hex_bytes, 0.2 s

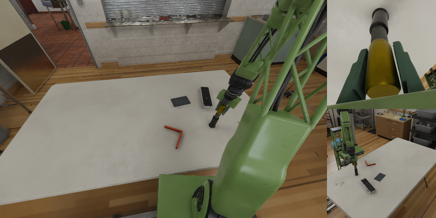R 353 588 505, -11 99 -3, 67 5 -74, 37. Base. Head 2 48. Camera 747, 0 74 67, 100 0 0

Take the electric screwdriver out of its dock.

800800800800800800FFF800800800800800
